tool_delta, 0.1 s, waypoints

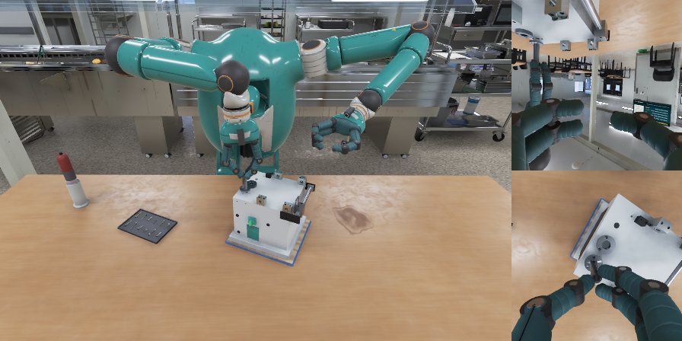R -27 386 603, 9 100 4, 98 -9 16, 1, tips 0 -11 145, 12 10 147, -12 5 146. L 175 327 622, -64 24 -73, 76 0 -66, 26, tips 0 22 129, 12 -21 131, -12 -21 131. Base. Camera 607, 0 54 84, 100 0 0

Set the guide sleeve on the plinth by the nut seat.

R499504504500499496499t500503498i500495498m500500500 L501500501500500500499t500500500i500500500m500500500 B500501500
